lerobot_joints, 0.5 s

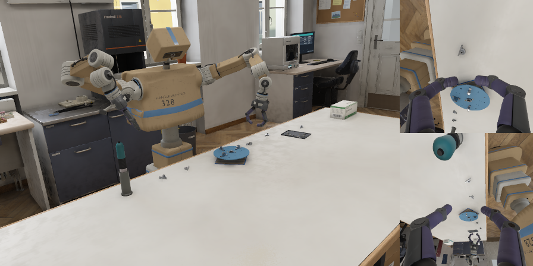R joints 160 63 -137 96 -85 47 -46, 350 -398 275, 10 43 -90, -97 25 1, 56, tips 0 -36 146, 0 36 146. L joints 119 34 -123 89 -69 36 -26, 409 273 122, -17 -20 -97, 96 17 -20, 28, tips 0 23 130, 0 -22 131. Torso joints 412. Base. Camera 1530 -1005 643, -74 60 -31, 64 76 -7
{"right_j1.pos": 159.6, "right_j2.pos": 63.3, "right_j3.pos": -137.0, "right_j4.pos": 96.2, "right_j5.pos": -85.2, "right_j6.pos": 46.8, "right_j7.pos": -45.8, "right_grip.pos": 44, "right_thumb_x.pos": 0.0, "right_thumb_y.pos": -36.5, "right_thumb_z.pos": 146.4, "right_index_x.pos": 0.0, "right_index_y.pos": 36.2, "right_index_z.pos": 146.0, "left_j1.pos": 118.7, "left_j2.pos": 34.2, "left_j3.pos": -123.1, "left_j4.pos": 88.6, "left_j5.pos": -69.2, "left_j6.pos": 35.9, "left_j7.pos": -25.6, "left_grip.pos": 22, "left_thumb_x.pos": 0.0, "left_thumb_y.pos": 22.6, "left_thumb_z.pos": 129.7, "left_index_x.pos": 0.0, "left_index_y.pos": -22.1, "left_index_z.pos": 130.6, "t1.pos": 412.0, "forward.pos": 0.0, "left.pos": 0.0, "turn_left.pos": 0.0}

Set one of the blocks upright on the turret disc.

{"right_j1.pos": 159.3, "right_j2.pos": 63.7, "right_j3.pos": -137.0, "right_j4.pos": 96.6, "right_j5.pos": -84.8, "right_j6.pos": 46.5, "right_j7.pos": -45.5, "right_grip.pos": 45, "right_thumb_x.pos": 0.0, "right_thumb_y.pos": -36.4, "right_thumb_z.pos": 146.4, "right_index_x.pos": 0.0, "right_index_y.pos": 36.5, "right_index_z.pos": 146.1, "left_j1.pos": 120.8, "left_j2.pos": 27.4, "left_j3.pos": -130.1, "left_j4.pos": 90.1, "left_j5.pos": -66.2, "left_j6.pos": 36.8, "left_j7.pos": -67.1, "left_grip.pos": 22, "left_thumb_x.pos": 0.0, "left_thumb_y.pos": 22.6, "left_thumb_z.pos": 129.7, "left_index_x.pos": 0.0, "left_index_y.pos": -22.0, "left_index_z.pos": 130.1, "t1.pos": 414.8, "forward.pos": 0.0, "left.pos": 0.3, "turn_left.pos": 0.0}
